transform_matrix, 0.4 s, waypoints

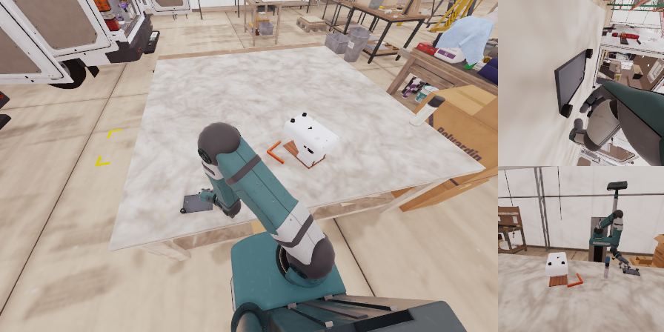R 452 288 40, 82 -5 -58, 6 100 0, 6, tips 17 32 106, 18 63 108, 6 44 74. Base. Camera 13 161 800, 59 -10 -80, -17 -99 0
matrix: -0.576 0.060 0.815 0.452 0.034 0.998 -0.050 0.288 -0.817 -0.001 -0.577 0.040; gripper: 0.006; thumb: 0.017 0.032 0.106; index: 0.018 0.063 0.108; middle: 0.006 0.044 0.074
base: 0.000 0.000 0.000

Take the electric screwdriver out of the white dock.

matrix: -0.794 0.330 0.511 0.452 0.310 0.942 -0.126 0.284 -0.523 0.058 -0.850 0.043; gripper: 0.005; thumb: 0.017 0.033 0.106; index: 0.018 0.062 0.108
